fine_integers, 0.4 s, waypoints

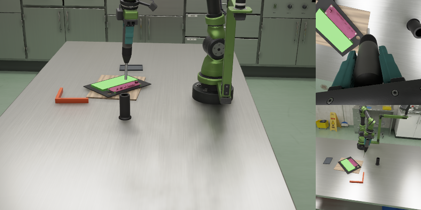R 341 106 271, 8 -16 -98, -28 94 -18, 37. Camera 156 1829 712, 4 -92 -38, -100 -4 1
34092,10596,27129,-4433,30396,-2710,3726

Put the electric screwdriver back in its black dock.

34032,23656,28471,-9259,29983,94,2831
